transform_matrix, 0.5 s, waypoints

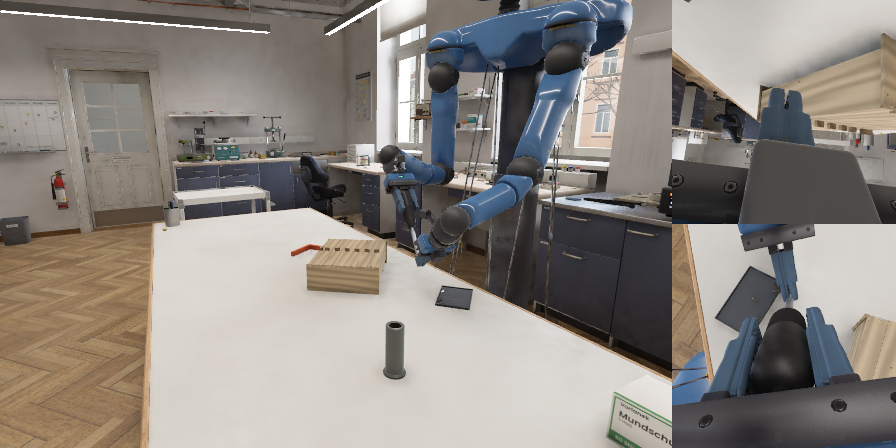R 448 -74 260, 32 65 -69, 91 -41 3, 37. L 500 21 114, -26 -66 -70, 91 -41 6, 2. Base. Camera 1428 722 501, -63 -74 -23, -76 65 -2
right matrix: 0.266 0.909 0.320 0.448 0.638 -0.415 0.649 -0.074 0.723 0.031 -0.690 0.260; gripper: 0.037
left matrix: 0.329 0.909 -0.258 0.500 0.625 -0.414 -0.662 0.021 -0.708 0.057 -0.704 0.114; gripper: 0.002
base: 0.000 0.000 0.000

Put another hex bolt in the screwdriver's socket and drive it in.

right matrix: 0.574 0.726 0.378 0.449 0.434 -0.661 0.612 -0.075 0.694 -0.188 -0.695 0.260; gripper: 0.028
left matrix: 0.328 0.909 -0.258 0.499 0.621 -0.413 -0.666 0.020 -0.712 0.058 -0.700 0.114; gripper: 0.000
